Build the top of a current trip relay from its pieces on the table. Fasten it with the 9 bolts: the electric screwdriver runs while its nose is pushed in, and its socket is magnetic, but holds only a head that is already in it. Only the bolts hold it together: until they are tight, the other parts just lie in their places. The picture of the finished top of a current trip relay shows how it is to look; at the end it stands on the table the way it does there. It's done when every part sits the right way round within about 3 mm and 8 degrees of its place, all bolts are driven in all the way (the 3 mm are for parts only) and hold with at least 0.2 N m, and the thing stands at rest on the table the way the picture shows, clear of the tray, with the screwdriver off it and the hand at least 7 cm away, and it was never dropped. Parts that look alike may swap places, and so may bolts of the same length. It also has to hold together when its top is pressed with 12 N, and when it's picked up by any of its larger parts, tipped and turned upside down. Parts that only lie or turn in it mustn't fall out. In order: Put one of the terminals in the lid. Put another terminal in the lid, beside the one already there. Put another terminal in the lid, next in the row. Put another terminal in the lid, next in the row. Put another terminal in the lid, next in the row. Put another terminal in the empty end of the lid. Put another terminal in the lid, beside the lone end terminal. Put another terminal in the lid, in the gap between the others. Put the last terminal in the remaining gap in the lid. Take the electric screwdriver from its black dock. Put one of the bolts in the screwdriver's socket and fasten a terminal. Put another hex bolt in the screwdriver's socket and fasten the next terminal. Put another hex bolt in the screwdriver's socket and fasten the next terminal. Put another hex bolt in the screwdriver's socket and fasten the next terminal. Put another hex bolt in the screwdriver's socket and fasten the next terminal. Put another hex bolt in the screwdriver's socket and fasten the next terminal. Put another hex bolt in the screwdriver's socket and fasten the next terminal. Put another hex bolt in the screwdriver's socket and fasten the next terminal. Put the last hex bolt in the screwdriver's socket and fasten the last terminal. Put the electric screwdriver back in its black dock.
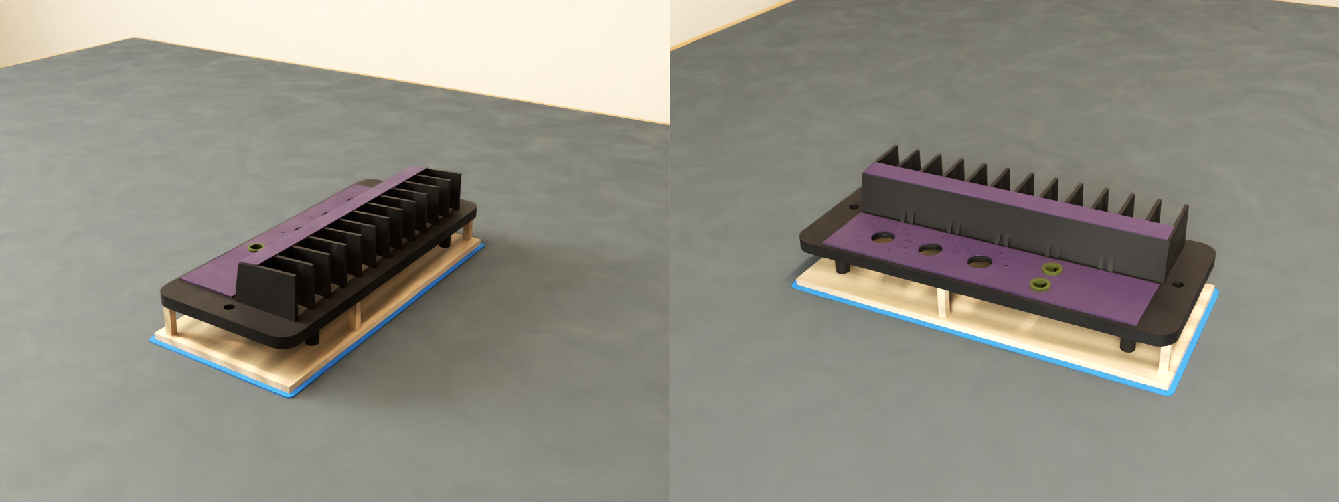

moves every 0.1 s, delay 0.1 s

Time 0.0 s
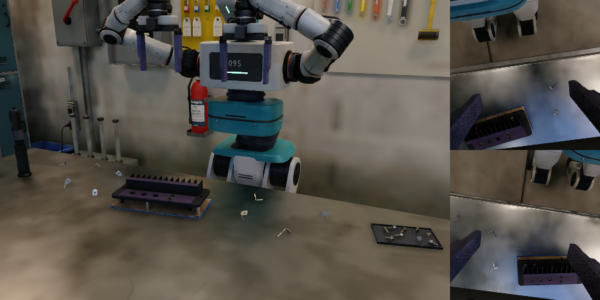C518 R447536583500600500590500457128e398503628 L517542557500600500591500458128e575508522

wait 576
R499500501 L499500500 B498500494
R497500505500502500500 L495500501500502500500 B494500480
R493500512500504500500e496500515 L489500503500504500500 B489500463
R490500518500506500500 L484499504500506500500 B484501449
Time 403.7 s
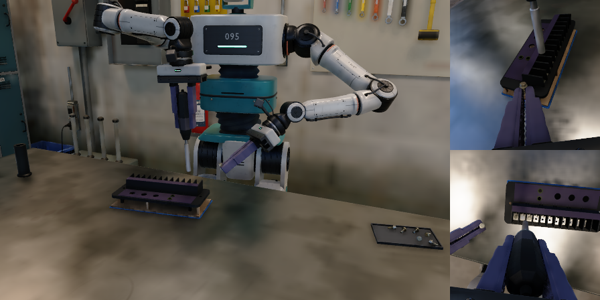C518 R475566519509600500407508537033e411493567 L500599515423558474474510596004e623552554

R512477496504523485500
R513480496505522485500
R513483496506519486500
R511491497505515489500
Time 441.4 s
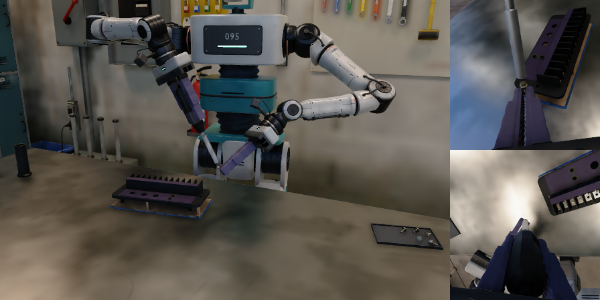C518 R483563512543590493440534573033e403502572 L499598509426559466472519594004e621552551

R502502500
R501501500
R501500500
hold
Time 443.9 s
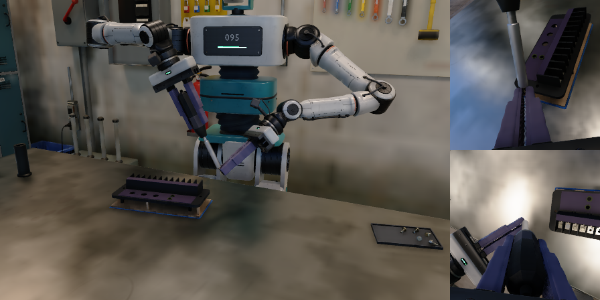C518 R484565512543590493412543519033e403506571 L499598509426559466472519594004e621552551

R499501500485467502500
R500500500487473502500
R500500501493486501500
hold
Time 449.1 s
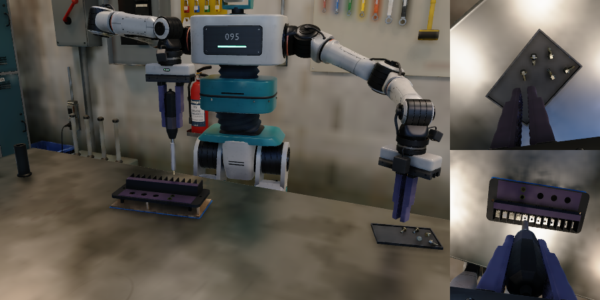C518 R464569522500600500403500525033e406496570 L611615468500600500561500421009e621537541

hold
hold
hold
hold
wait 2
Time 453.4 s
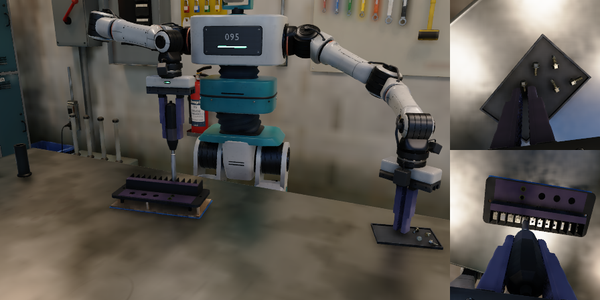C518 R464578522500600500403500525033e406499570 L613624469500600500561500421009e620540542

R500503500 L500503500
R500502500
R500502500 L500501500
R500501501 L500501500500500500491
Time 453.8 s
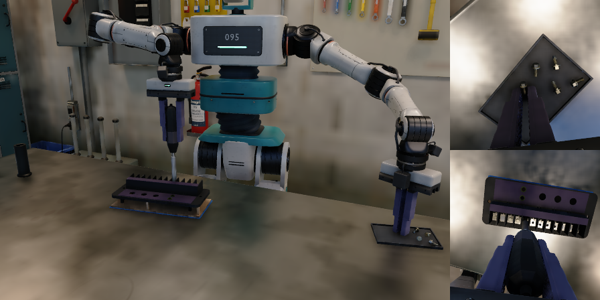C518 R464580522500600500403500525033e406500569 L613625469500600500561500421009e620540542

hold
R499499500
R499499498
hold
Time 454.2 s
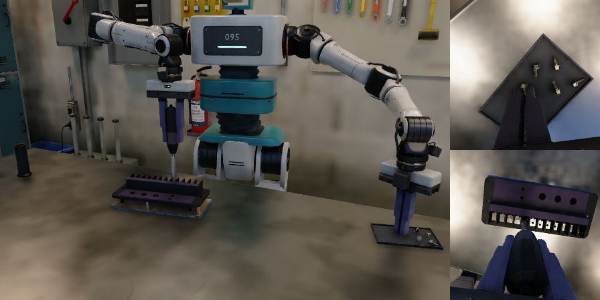C518 R464580522500600500403500525033e406501569 L613625469500600500561500421004e620540541

R502499499
R502499501
R502498502
R500499503
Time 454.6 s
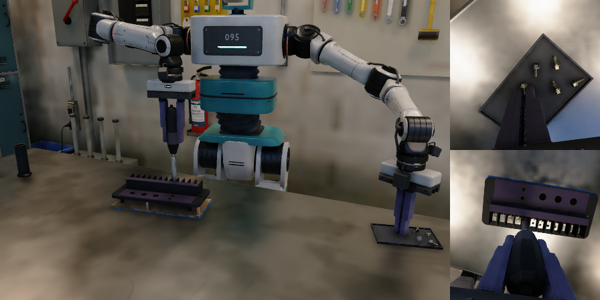C518 R464580522500600499403500525033e406500569 L613625469500600500561500421004e620540541

R498499502
R497500501
R497500499
R499500498
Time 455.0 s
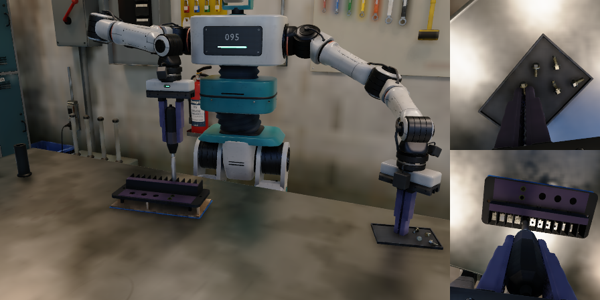C518 R463580522501600499403501525033e405501570 L613625469500600500561500421004e620540541

R501500497
R502500498
R503500500
R502501502
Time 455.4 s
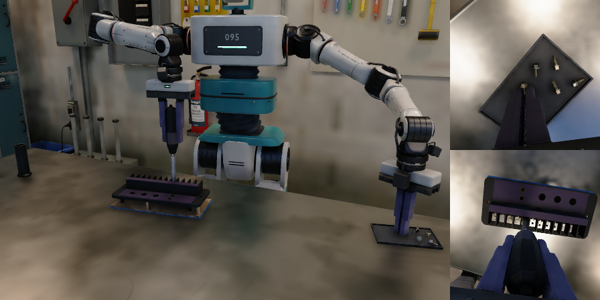C518 R464580522500600500403500525033e407501569 L613625469500600500561500421004e620540541

R500501501
hold
hold
hold
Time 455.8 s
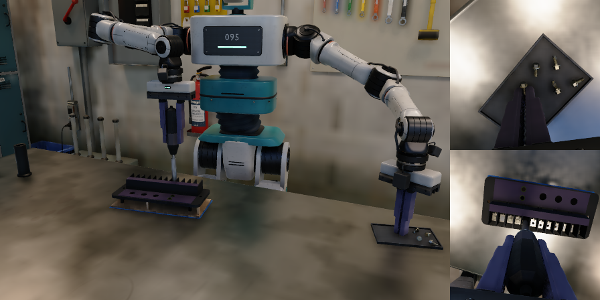C518 R464581522500600500403500525033e406501569 L613625469500600500561500421004e620540541

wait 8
L500499500
R499500500 L500497500
R499501500 L500494500
R499502501 L497489501500503500500
R500503501 L493486503499506501500
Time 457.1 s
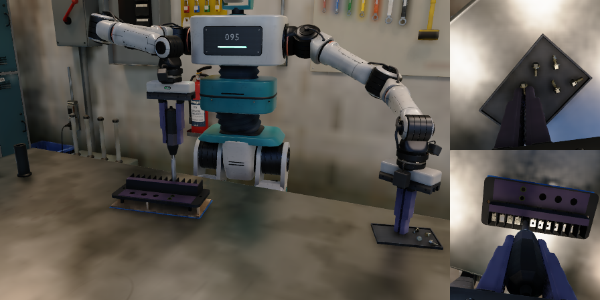C518 R464581522500600500403500525033e406501569 L613623469500600500561500420004e621539542

R500503501 L485487506498513503500
R500503501 L477491509498521505500
L472494512497526506500
R500503501 L468495513496529507500
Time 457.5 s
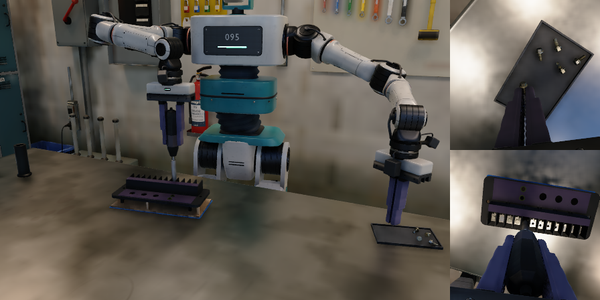C518 R464582522500600499403501525033e406502569 L604618472495600497539499408004e626537546

R500503501 L466495513495530507500
L466495513494530507500
L466496513493530507500
R500503501 L465496514493530506500
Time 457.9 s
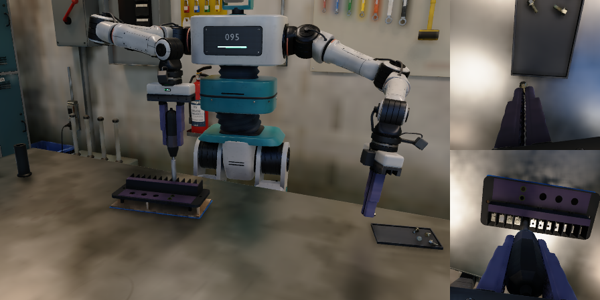C518 R464582523500600499403501525033e406502569 L590616478483598494493492401004e630537551

L465495513491530505500
L465495513490530505500
R500504501 L466495513490529505500
L466495513489529505500e503497504
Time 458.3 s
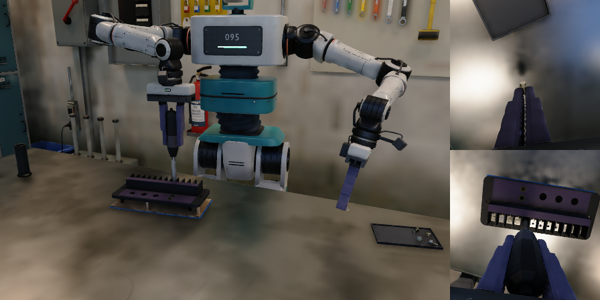C518 R464583523500600499403500525033e406502569 L574614484472595491451477416004e632537553

L466495513488529505500
L466496514487528505500
R500504501 L465497514486528504500
R500504501 L465495513485528504500
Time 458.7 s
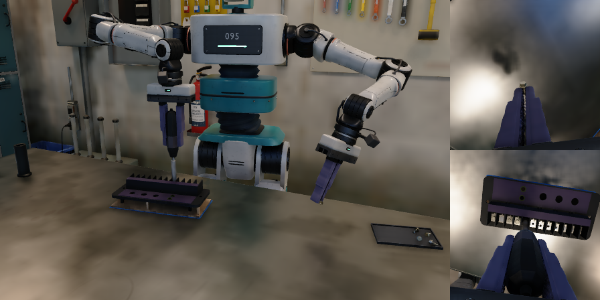C518 R464583523500600499403500525033e406502569 L559612490460591487423459451004e633536555

R500504501 L465495514485527504500
L466495514484527503500
L466496514483526503500
R500504501 L467496513482526503500
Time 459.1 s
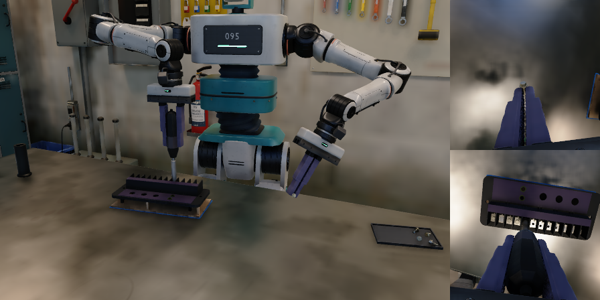C518 R464583523500600499403500525033e406502569 L543610496450585485414449499004e632539555

L467495512481525503500
L466494513480524503500
L466494513480524502500
L466494512479524502500
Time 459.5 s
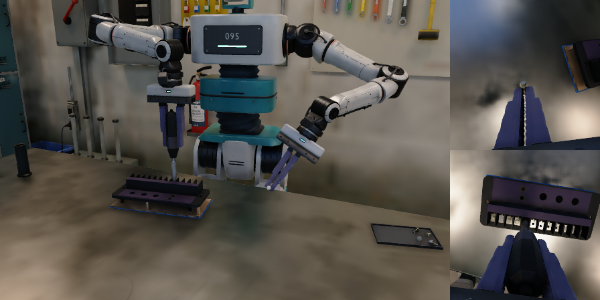C518 R464584523500600499403500525033e406502569 L528607503440578482424453546004e630543555

L466494512478523502500
L466494513478522502500e491508495
L467494513477521501500
L467494513477521501500
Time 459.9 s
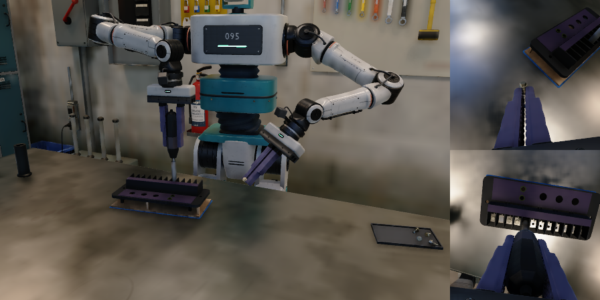C518 R464584523500600499403500525033e406502569 L513605508432570479449474582004e626547553

R500504501 L469494513478519501500
L473494511480516501500
L480496508485512500500
L487498505491507500500
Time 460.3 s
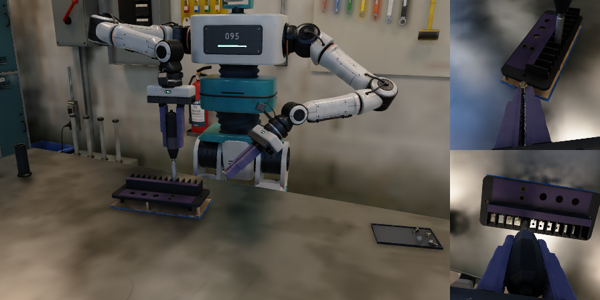C518 R464584523500600499403500525033e406502569 L500602514425562477474503596004e621552551

L494499502496503500500
L498499500499501500500
hold
hold
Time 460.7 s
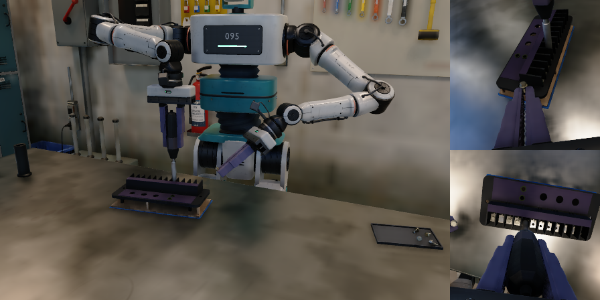C518 R464584523500600499403500525033e406502569 L497602514424561477478510597004e620552551

L501501500
hold
hold
hold
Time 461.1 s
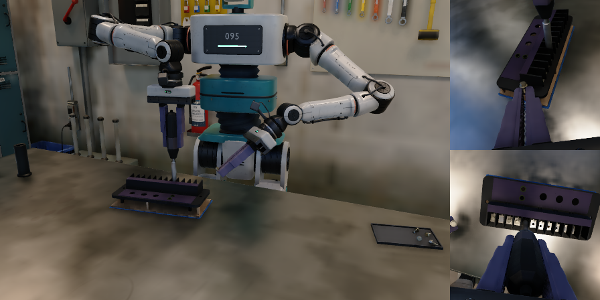C518 R464584523500600499403500525033e406502569 L498602514424561477478509597004e620552551

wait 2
R500501501
R500498500
R500493500
R500487500
R500477500
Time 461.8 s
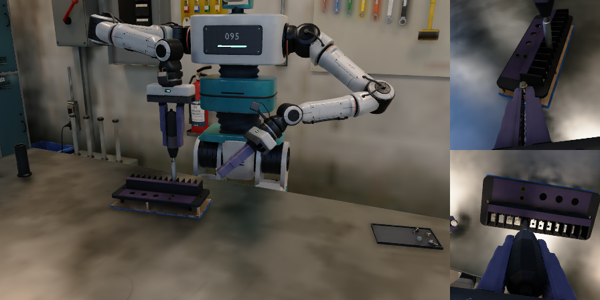C518 R464581522500600500403500525033e406501569 L497602514424561477478509597004e620552551

R501473500500501499500
R503473499500504498500
R506473497501507495500
R511475496502512491500
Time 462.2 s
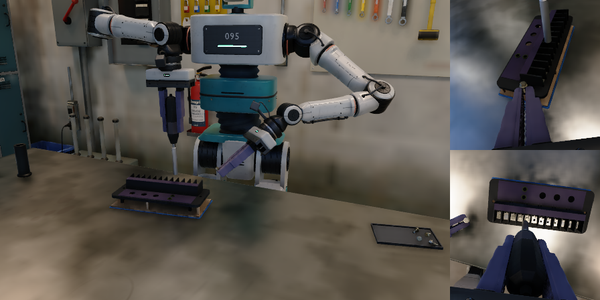C518 R465570522504600500405504531033e405497571 L497602514424561477478509597004e620552551

R515478494502518487500
R517480491503522485500
R519481491505522484500
R519484491505521484500
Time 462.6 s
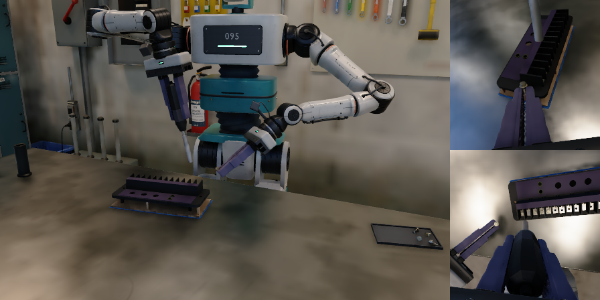C518 R473560519527596501422521559033e403498572 L497602514424561477478509597004e620552551

R518489492505518486500
R515497495504513490500
R512503497503508494500
R508506499
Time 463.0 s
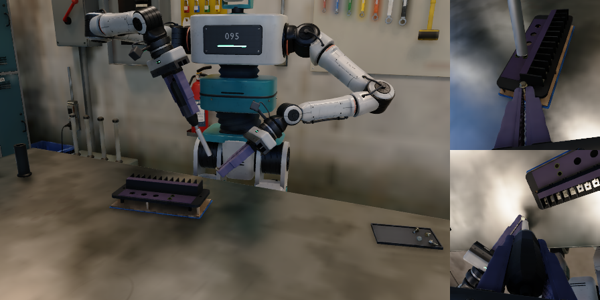C518 R480559516542591500441528575033e402501573 L497602514424561477478509597004e620552551

R504505500
R502502500
hold
hold
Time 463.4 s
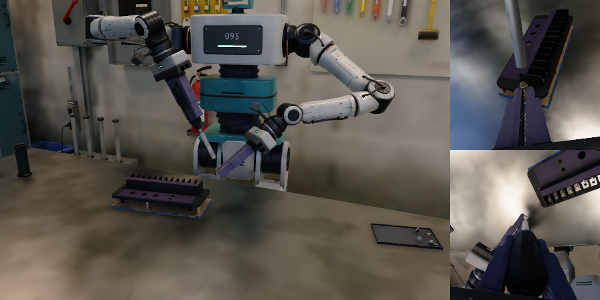C518 R481560516542591500441528576033e403502572 L497602514424561477478509597004e620552551

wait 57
R500500500
R500502500
R500504499
R501507498
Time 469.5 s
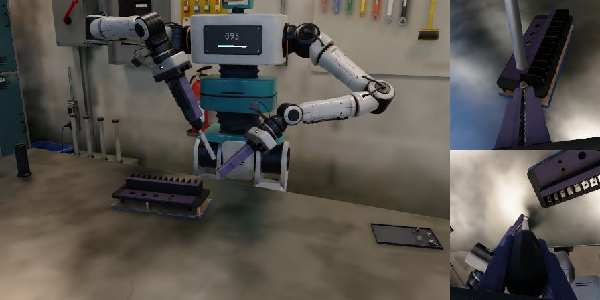C518 R481562516542591500441528576033e403502572 L497602514424561477478509597004e620552551

R501509497
R502509498
R502506499
R502504500 L500499500
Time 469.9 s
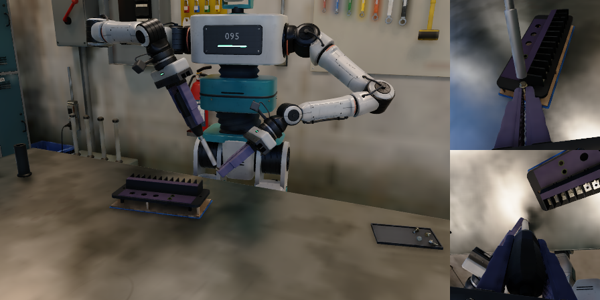C518 R482566515542591500441528576033e403504571 L497602514424561477478509597004e620552551

R502503500
R502502501
R501501501
R501500501
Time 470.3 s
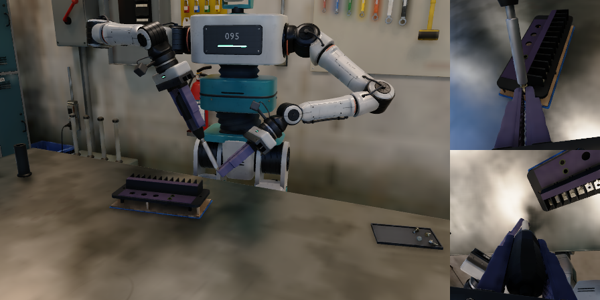C518 R483567515542591500441528576033e404505571 L497602514424561477478509597004e620552551

hold
hold
R500499501
R499500501
R498500500
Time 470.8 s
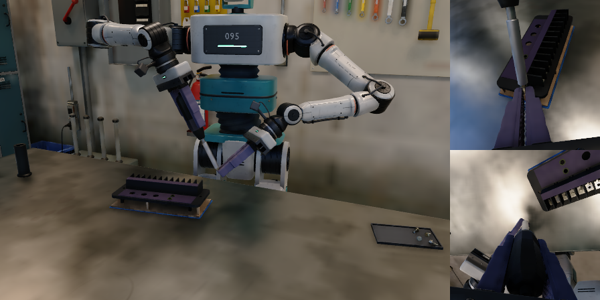C518 R483567515542591499441528576033e403505571 L498602514424561477478509597004e620552551

R499500499
R500500498
R502500499
R502499500
